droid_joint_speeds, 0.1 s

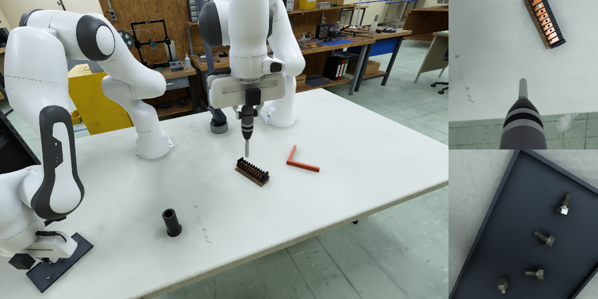R joints -16 34 -16 120 20 28 -25, 543 -672 802, 1 0 -100, 36 93 0, 10. L joints -75 -24 108 105 25 69 20, 506 -45 1098, -1 -1 -100, 9 100 -1, 35. Camera 993 -254 1360, -78 21 -59, 31 95 -7

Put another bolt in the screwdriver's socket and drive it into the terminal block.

[-0.05, 0.11, -0.01, -0.14, -0.02, 0.04, -0.03, 0.88, 0.09, -0.02, -0.07, 0.01, -0.06, -0.01, 0.09, 1.00]
